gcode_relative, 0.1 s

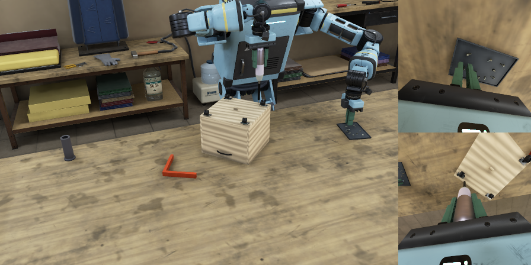R 436 -168 1105, 1 0 -100, 3 -100 0, 32. L 484 259 788, 0 0 -100, 99 -13 0, 10. Base. Camera 1840 -810 1622, -85 23 -47, 28 96 -5

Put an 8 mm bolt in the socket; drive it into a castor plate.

T1 G91 G1 X0.0 Y0.0 Z0.0 A0.0 B0.0 C0.0 S0.0
T2 G91 G1 X0.0 Y0.0 Z0.0 A0.0 B0.0 C0.0 S9.8
